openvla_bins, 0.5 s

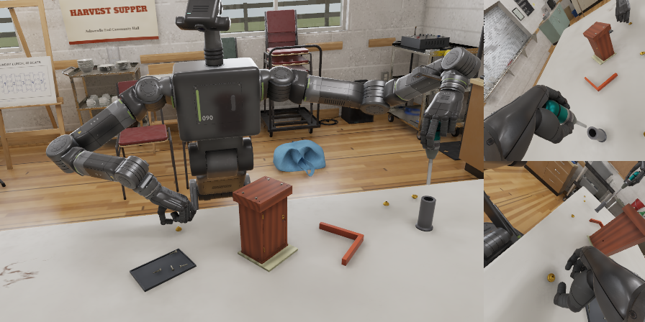R -192 192 1151, 5 91 41, 99 -10 11, 16, tips 18 25 106, 17 69 108, 6 43 74, -10 40 66, -21 39 59. L 509 -50 1019, 4 93 36, 67 -29 68, 26, tips 16 -28 124, 24 -67 125, 7 -70 125, -10 -43 56, -22 -41 51. Base. Camera 654, -5 -92 -40

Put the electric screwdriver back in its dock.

128 134 133 128 128 128 40 128 128 128 128 128 128 128 128 128 128 128 128 128 128 128 140 149 140 128 128 128 29 128 128 128 128 128 128 128 128 128 128 128 128 128 128 128 128 128 128
